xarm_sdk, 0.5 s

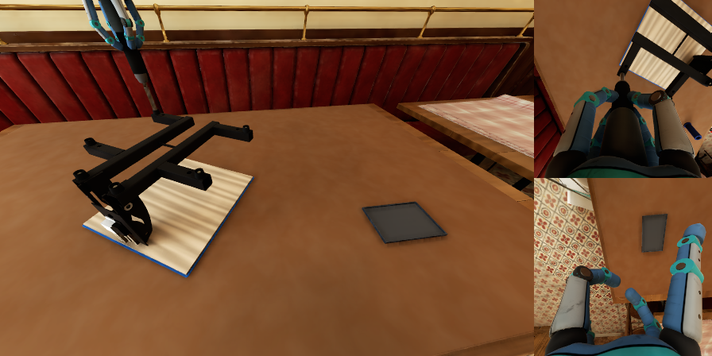R 348 -301 1069, 0 0 -100, 87 -50 0, 14, tips 0 -14 112, 92 0 112, 0 14 111, -90 0 114. L 586 433 1080, -1 -4 -100, -45 -89 4, 22, tips 0 17 122, 17 0 123, 0 -18 122, -17 0 123. Base. Head 12 42. Camera 157 17 1123, 73 16 -67, 21 -98 0
right.set_servo_cartesian([348.0, -301.3, 1068.9, -179.9, 0.0, 60.1])
right.set_gripper_position(95)
right.move_thumb(0.0, -13.8, 111.6)
right.move_index(92.1, 0.0, 112.1)
right.move_middle(0.0, 13.7, 111.3)
right.move_ring(-90.1, 0.0, 113.8)
left.set_servo_cartesian([586.0, 433.1, 1080.2, 177.7, -0.5, -26.6])
left.set_gripper_position(147)
left.move_thumb(0.0, 16.8, 122.3)
left.move_index(17.1, 0.0, 122.7)
left.move_middle(0.0, -18.3, 121.8)
left.move_ring(-17.5, 0.0, 122.5)
base.move(0.0, 0.0, 0.0)
head.move(12.1, 42.0)

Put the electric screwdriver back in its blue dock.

right.set_servo_cartesian([348.6, -301.0, 1069.0, -179.9, 0.0, 60.1])
right.set_gripper_position(96)
right.move_thumb(0.0, -14.4, 111.5)
right.move_index(96.0, 0.0, 108.2)
right.move_middle(0.0, 14.1, 111.2)
right.move_ring(-93.8, 0.0, 110.4)
left.set_servo_cartesian([542.2, 460.4, 1108.2, 177.6, -0.3, -26.6])
left.set_gripper_position(48)
left.move_thumb(1.0, -12.9, 100.9)
left.move_index(-24.4, -2.5, 85.8)
left.move_middle(2.0, 21.3, 88.2)
left.move_ring(22.5, -3.0, 89.5)
head.move(12.2, 41.9)
